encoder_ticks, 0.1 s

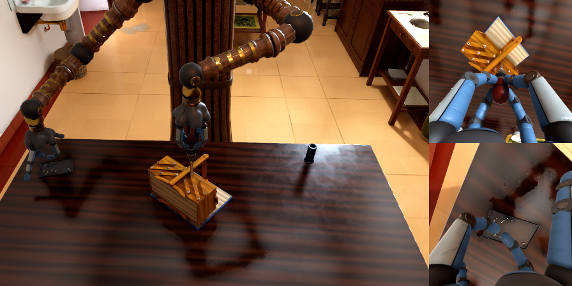R joints 92 46 -85 82 42 -88 -88, 508 -701 812, -1 -8 -100, 22 97 -8, 10, tips 0 -15 163, 144 0 159, 0 15 163, -146 0 158. L joints 20 94 -102 89 94 -76 29, 712 -17 1095, 1 -3 -100, -78 63 -3, 28, tips 0 23 177, 22 0 177, 0 -24 178, -24 0 178. Torso joints 466. Base. Camera 1720 48 1982, -75 2 -66, 1 100 2
3096,2576,1080,2986,2521,1047,1042,10,0,-15,163,144,0,159,0,15,163,-146,0,158,2274,3116,884,3059,3116,1187,2379,28,0,23,177,22,0,177,0,-24,178,-24,0,178,466,0,0,2048

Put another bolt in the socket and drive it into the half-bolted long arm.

3096,2577,1080,2986,2521,1047,1042,10,0,-15,163,146,0,158,0,15,163,-146,0,158,2274,3115,883,3059,3116,1188,2379,13,3,-4,160,-16,1,150,0,18,147,14,-1,151,466,0,0,2048
